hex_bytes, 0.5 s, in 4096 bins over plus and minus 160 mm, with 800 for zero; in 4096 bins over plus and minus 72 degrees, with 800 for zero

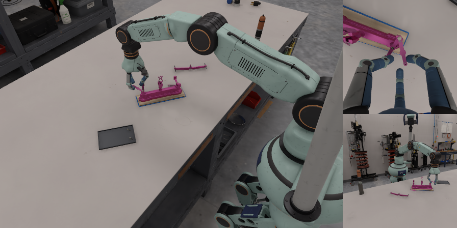R -166 750 900, 0 100 0, -99 0 -13, 32, tips 0 -24 147, 21 12 147, -20 12 146. Base. Camera 836, 0 73 69, 100 1 0

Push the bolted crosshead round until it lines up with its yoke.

800800800800800800C81800800800800800800800800800800800800
